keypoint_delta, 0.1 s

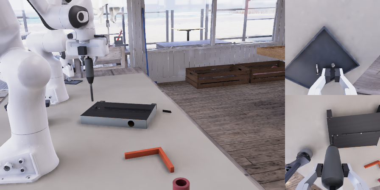R -253 222 1186, 1 100 3, 94 0 -34, 38. L -560 466 1877, 0 100 0, -51 0 86, 8. Camera 486, -1 31 95, 100 4 0

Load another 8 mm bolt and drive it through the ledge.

R500499500536500487465500513 L500502500498500504502500496
